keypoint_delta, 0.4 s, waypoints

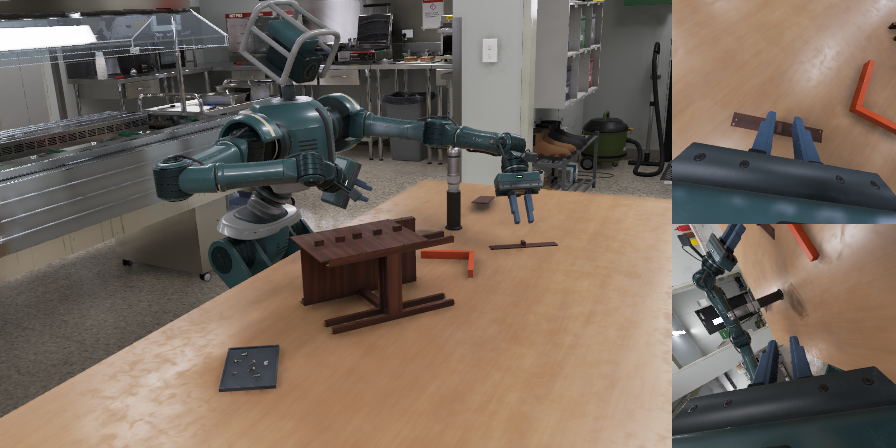R 47 415 1598, 58 46 68, -39 88 -27, 17. L 452 520 1662, 3 79 -61, -100 0 -4, 24. Base. Camera 595, -2 29 96, 100 5 0

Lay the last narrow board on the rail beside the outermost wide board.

R500500500 L500555501 B500500500
